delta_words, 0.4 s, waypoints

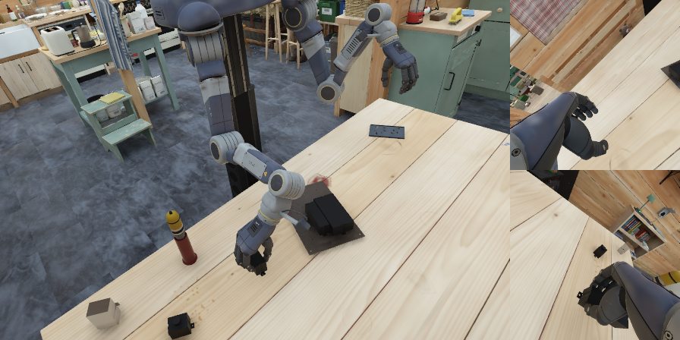R -74 699 480, -1 100 0, -87 -1 -49, 27, tips 15 24 124, 21 67 125, 3 67 126, -13 67 122, -28 62 109. L 418 480 981, 0 100 0, -53 0 85, 54, tips 15 -12 124, 21 -81 125, 4 -81 126, -13 -82 122, -27 -84 109. Base. Camera 1562, -7 62 78, 99 12 0

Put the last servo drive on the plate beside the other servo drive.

R right 106 down 3 away 111 tipnear 1 cw 14 close 15t500533488i499482494m501490497r500493497l501500500 L right 0 open 1t500500500i499500500r500500500 B500500500
